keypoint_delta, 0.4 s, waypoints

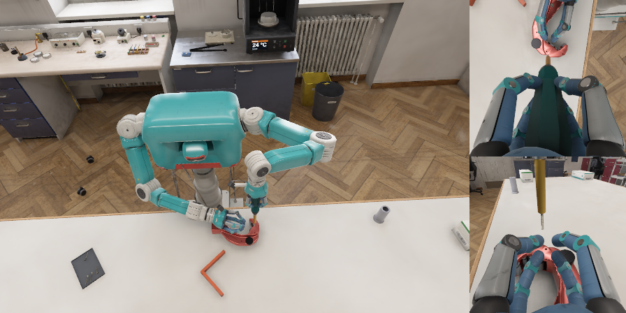R -7 1068 562, 96 18 -23, -29 69 -66, 18, tips 0 -16 123, 16 0 123, 0 16 123, -16 0 123. L 47 883 560, -1 100 -2, -71 0 71, 25, tips 0 20 122, 19 0 123, 0 -19 123, -20 0 123. Base. Camera 1930, -3 74 67, 100 4 0

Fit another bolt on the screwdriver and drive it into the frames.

R486479490469596492470568518t500511494i483500492m500483491r517500491 L500518498512499489490499510t500481490i472496483m502528482r528496483 B500500500
